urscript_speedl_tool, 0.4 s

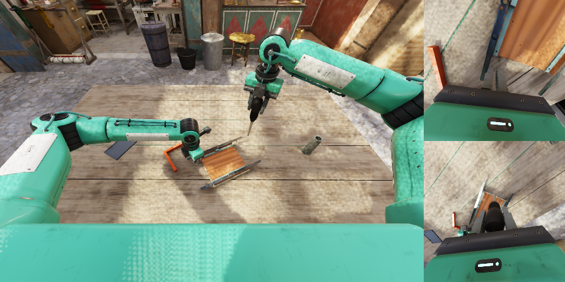R 167 365 438, -1 100 -2, 87 0 -49, 37. L -83 608 356, 0 100 -1, 56 0 -83, 8. Base. Head 0 52. Camera 647, 0 79 61, 100 0 0

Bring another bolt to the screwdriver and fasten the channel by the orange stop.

speedl(in_tool([0.000, 0.000, 0.000, 0.00, 0.00, 0.00]), a=5) # right
rq_move(190) # right
speedl(in_tool([-0.001, 0.019, 0.005, 0.00, 0.00, 0.00]), a=5) # left
rq_move(234) # left
set_base([0.000, 0.000, 0.000])
set_head([0.00, 0.00])
